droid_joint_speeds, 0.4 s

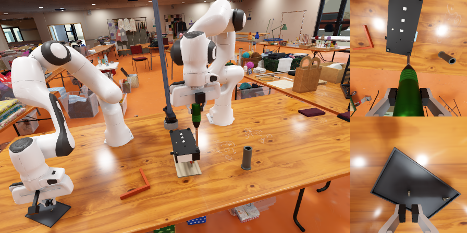R joints -68 35 35 128 -43 29 -178, 517 -619 41, 0 0 -100, -2 -100 0, 9. L joints 8 4 30 114 -2 63 44, 510 14 336, 0 0 -100, -9 100 0, 35. Camera 1190 -217 651, -88 19 -43, 24 97 -7

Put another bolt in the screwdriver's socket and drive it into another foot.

[0.00, 0.00, 0.00, 0.00, 0.00, 0.00, 0.00, 0.88, 0.00, 0.00, 0.00, 0.02, 0.00, -0.02, 0.00, 0.68]
